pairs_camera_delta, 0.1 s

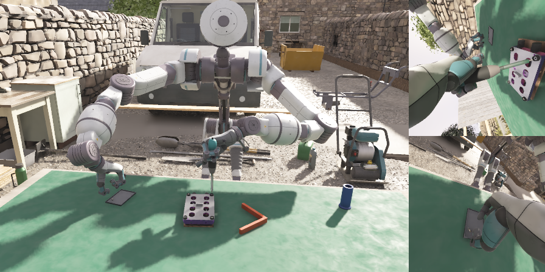R -381 230 1299, 2 93 36, 57 -30 76, 16, tips 24 33 133, 26 84 135, 9 54 93. L 17 109 1182, -25 66 -71, 97 12 -22, 0, tips 85 -118 97, 30 -39 89, 7 -40 73. Base. Camera 689, 0 -95 -33

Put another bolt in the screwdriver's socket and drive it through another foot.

R: position x=+0 y=+0 z=+0 grip=+1 thumb thumb_x=+0 thumb_y=+0 thumb_z=+0 index index_x=+0 index_y=-1 index_z=+0 middle middle_x=+0 middle_y=+0 middle_z=+0 | L: position x=-1 y=+3 z=+1 rotation rx=+0.4 ry=+0.0 rz=-0.1 thumb thumb_x=-2 thumb_y=+0 thumb_z=+0 index index_x=+1 index_y=+0 index_z=-7 middle middle_x=+0 middle_y=-5 middle_z=-2 | base forward=+0 left=+0 turn_left=+0.0
